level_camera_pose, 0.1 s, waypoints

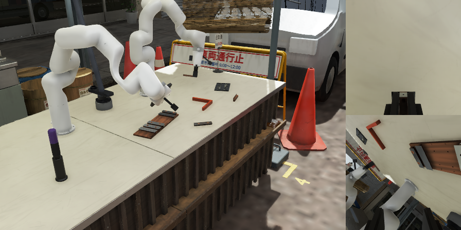R -66 563 1482, 12 47 87, -69 67 -27, 45. L 135 669 2191, -15 96 -25, -6 -26 -96, 8. Camera 757, -1 41 91, 100 3 0
R483641620512547587431567473045 L534667798485596475494474404008

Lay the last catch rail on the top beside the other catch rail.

R488636617523513597430571507045 L529665779477589462495459409000
